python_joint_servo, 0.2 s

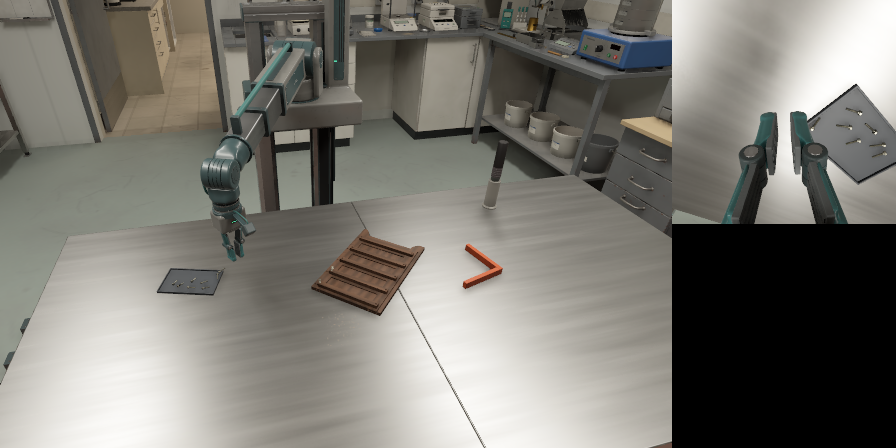R joints 24 82 117 117 1 -83 -55, 674 -274 91, -2 3 -100, 51 -86 -3, 10. Torso joints 689. Base. Camera 1616 -243 773, -81 20 -55, 24 97 0
arm.servo_j([0.420, 1.425, 0.117, 0.117, 0.015, -1.448, -0.953])
arm.gripper.move(0.010)
torso.move(0.689)
base.move(0.000, 0.000, 0.000)

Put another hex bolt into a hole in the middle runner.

arm.servo_j([0.508, 1.419, 0.121, 0.121, 0.129, -1.422, -1.471])
